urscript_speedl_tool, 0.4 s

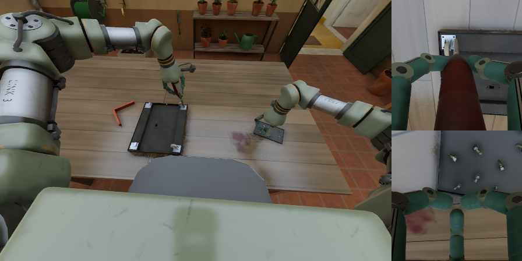R 345 575 357, -10 99 -8, 70 1 -72, 12, tips 0 -14 133, 12 7 133, -12 7 133. L -82 430 485, 17 98 5, 44 -2 -90, 26, tips 0 22 145, 18 -10 145, -18 -10 144. Base. Camera 1369, 0 85 53, 100 0 0

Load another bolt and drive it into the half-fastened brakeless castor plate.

speedl(in_tool([0.029, 0.015, 0.015, -0.05, 0.03, 0.21]), a=5) # right
rq_move(235) # right
set_thumb([0.000, 0.000, 0.000]) # right
set_index([0.000, 0.000, 0.000]) # right
set_middle([0.000, 0.000, 0.000]) # right
speedl(in_tool([0.000, -0.001, 0.000, 0.00, 0.00, 0.00]), a=5) # left
rq_move(235) # left
set_thumb([0.000, 0.000, 0.000]) # left
set_index([0.000, 0.000, 0.000]) # left
set_middle([0.000, 0.000, 0.000]) # left
set_base([0.000, 0.000, 0.000])
